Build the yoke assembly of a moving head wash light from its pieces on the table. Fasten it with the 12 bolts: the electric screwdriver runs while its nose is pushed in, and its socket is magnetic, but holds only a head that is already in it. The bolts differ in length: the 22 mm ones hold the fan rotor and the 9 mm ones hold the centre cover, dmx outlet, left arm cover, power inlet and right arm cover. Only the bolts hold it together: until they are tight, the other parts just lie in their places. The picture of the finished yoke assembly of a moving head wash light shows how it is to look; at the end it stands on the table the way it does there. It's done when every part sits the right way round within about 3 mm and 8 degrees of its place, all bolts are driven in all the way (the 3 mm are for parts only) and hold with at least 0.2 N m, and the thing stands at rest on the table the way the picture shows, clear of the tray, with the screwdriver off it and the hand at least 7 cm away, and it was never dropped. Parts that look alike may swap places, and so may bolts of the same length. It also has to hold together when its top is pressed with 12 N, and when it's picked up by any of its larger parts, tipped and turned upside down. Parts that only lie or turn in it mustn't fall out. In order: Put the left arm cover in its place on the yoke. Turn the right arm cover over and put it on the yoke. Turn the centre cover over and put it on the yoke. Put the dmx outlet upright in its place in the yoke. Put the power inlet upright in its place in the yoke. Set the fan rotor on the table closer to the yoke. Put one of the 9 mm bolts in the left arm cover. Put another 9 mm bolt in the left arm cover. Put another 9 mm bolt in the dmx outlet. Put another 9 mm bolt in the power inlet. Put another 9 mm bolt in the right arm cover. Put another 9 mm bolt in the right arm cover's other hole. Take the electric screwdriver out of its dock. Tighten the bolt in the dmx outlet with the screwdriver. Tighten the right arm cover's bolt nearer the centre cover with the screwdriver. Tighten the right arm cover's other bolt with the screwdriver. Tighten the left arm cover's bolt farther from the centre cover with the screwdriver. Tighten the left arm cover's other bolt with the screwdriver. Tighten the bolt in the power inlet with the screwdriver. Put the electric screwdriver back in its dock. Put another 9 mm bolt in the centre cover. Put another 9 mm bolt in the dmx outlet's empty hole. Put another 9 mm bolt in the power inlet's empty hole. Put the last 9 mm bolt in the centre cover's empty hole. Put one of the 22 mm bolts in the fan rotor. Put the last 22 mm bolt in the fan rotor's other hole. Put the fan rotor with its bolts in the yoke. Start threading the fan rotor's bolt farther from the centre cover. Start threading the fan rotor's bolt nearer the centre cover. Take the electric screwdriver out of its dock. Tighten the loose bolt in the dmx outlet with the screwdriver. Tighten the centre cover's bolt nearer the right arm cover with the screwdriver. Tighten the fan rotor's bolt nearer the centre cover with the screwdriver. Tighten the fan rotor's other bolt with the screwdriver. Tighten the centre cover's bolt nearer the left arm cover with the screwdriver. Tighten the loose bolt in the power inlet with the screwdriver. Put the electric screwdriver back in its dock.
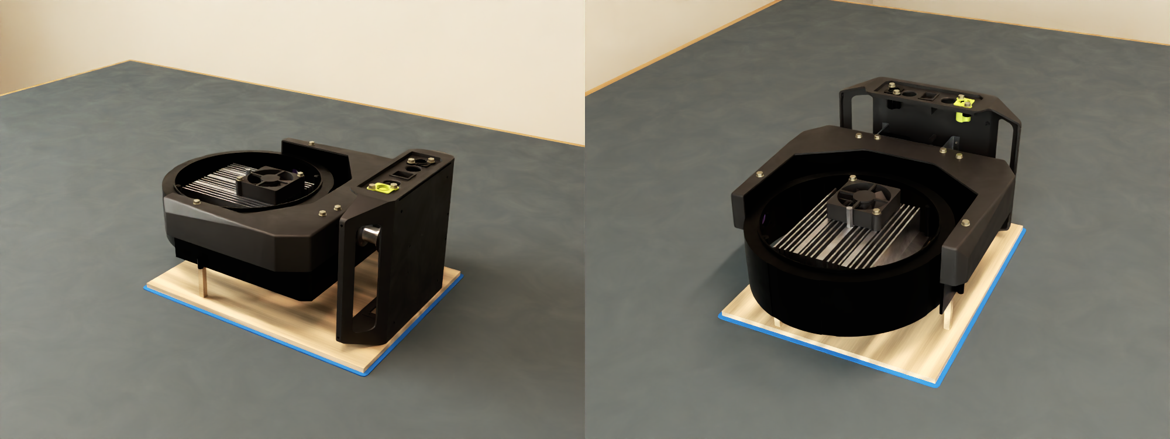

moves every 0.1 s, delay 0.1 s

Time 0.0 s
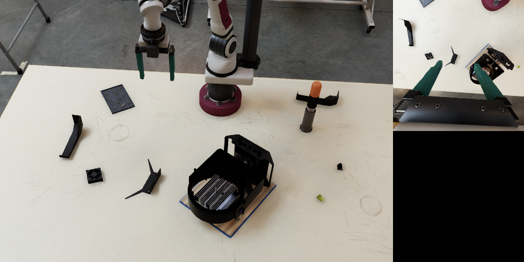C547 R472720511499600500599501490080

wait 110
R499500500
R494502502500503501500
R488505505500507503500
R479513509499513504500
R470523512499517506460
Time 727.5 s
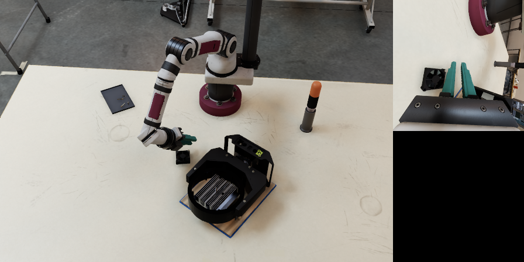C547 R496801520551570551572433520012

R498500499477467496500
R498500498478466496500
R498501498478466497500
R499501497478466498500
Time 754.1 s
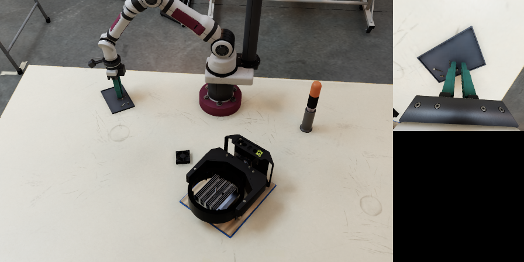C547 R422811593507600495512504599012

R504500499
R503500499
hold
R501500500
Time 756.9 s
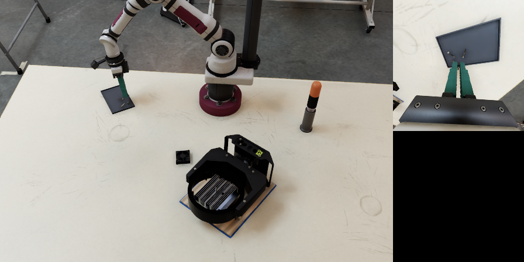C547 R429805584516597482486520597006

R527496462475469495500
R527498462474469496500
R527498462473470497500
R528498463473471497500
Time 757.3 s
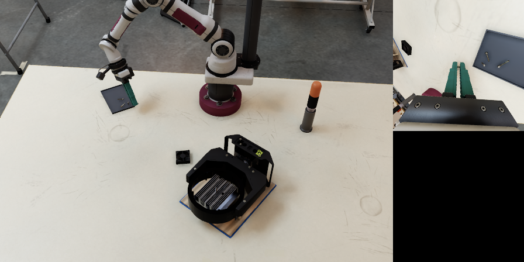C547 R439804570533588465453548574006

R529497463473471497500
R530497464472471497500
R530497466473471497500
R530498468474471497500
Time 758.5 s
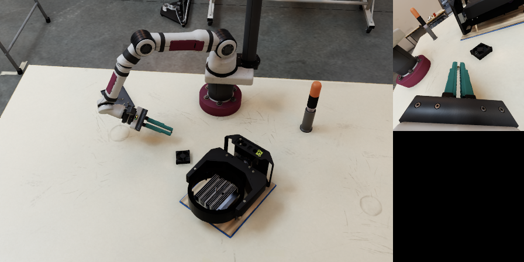C547 R477802528593534486469550419006

R526501475474472497500
R524502476475475497500
R522503479478478497500
R514507487486486498500
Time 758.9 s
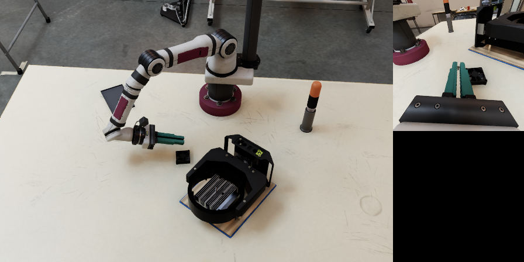C547 R488802517594530514510516402006

R506510494494495500500
R501508499498500500500
R499504500
hold
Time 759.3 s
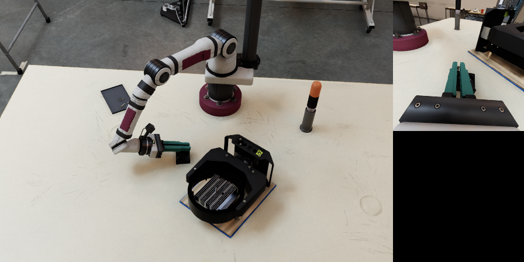C547 R492805513593530522522503403006

hold
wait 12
R500501500
R500503500
R500503500
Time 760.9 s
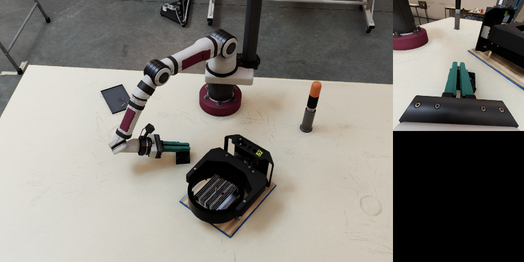C547 R492805513593530522522503402006

R500502500
R500502500
hold
R500501500
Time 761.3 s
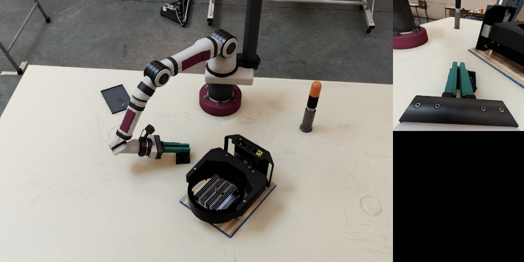C547 R492806513593530522522503403006

R500502500
R500502500
R500502500
R500502500
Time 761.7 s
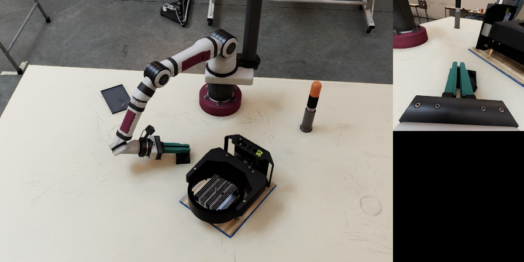C547 R492807513593530522522503403006

hold
R500501500
hold
hold
hold
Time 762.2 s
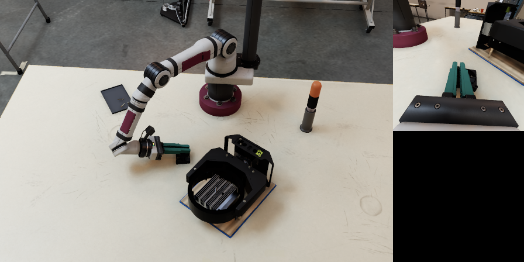C547 R492808513593530522522503402006

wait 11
R500500500500500500515
R500500500500500500506
hold
hold
hold
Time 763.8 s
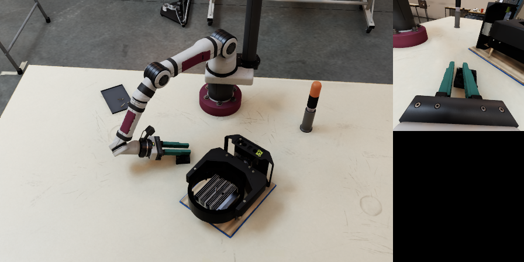C547 R492808513593530522522503403020

hold
R500499500
R500494500
R501489500499498501500
R502489501492491502500
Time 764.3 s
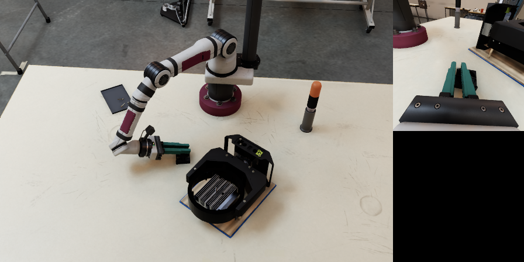C547 R492807513593530522522503402012

R504493503484483504500
R504496504479477505500
R504498505477474505500
R503499504477473504500
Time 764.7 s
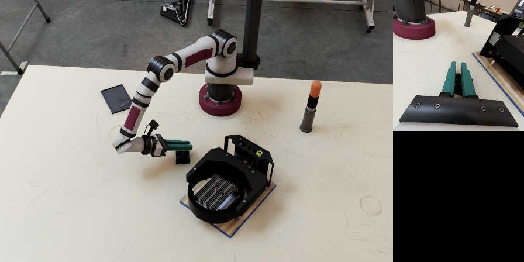C547 R494803514585541534542486411012

R502500503477472503500
R500500503477471503500
R499499502478471502500
R499499501478471502500
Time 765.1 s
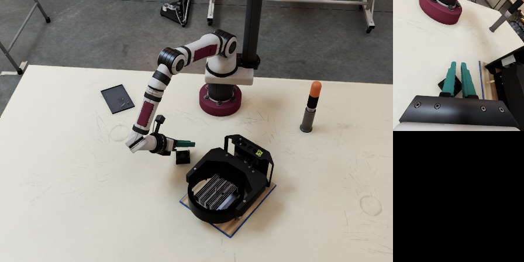C547 R496803516565559548574463444012

R499500501478471501500
R498500500478470501500
R498500499479470501500
R499499498479470502500
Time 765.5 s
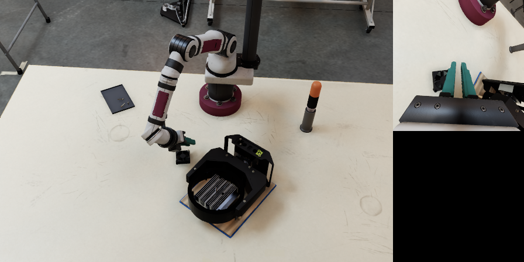C547 R496802517543576549588453495012

R499499497479470502500
R499500497479470502500
R500501497479470502500
R501500496479470502500
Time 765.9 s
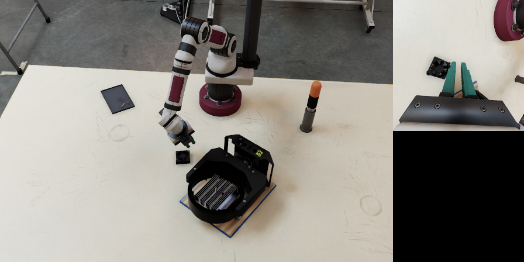C547 R495802517521591537579462547012

R501500495479470503500
R500500495480471504500
R500500496482474505500
R500501496486480504500
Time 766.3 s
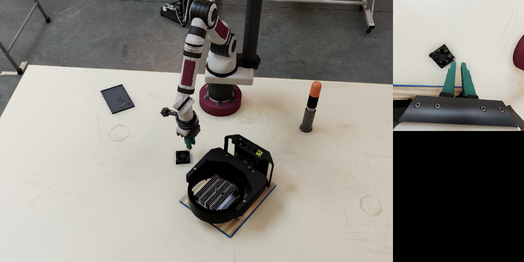C547 R496803516506599513550485585012

R499502497491486503500
R499501499496493502500
hold
hold
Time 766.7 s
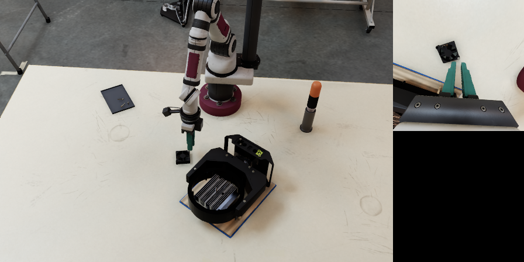C547 R495803516500600500531500595012

hold
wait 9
R500501500
R497504500
R494508501
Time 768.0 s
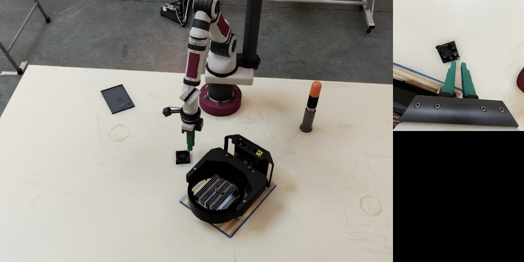C547 R495804516500600500531500595012

R494510501
R496510501
R498508501
R500505500
